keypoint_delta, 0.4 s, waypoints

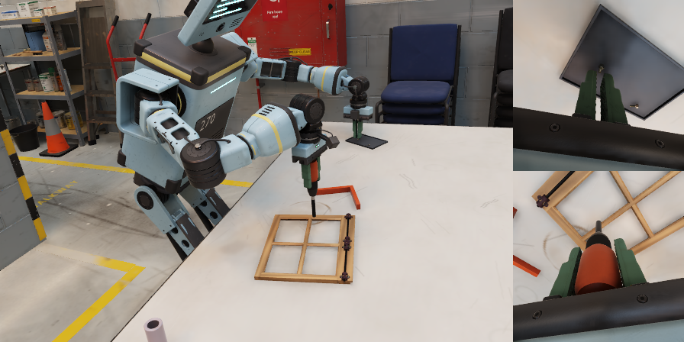R 89 579 1156, 0 100 1, -59 0 -81, 38. L 345 727 1828, -7 99 -8, 84 1 -55, 7. Base. Camera 755, -5 42 91, 99 11 0

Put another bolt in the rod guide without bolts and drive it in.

R500499500478500470522500531 L500508498504500498496500502 B500500500
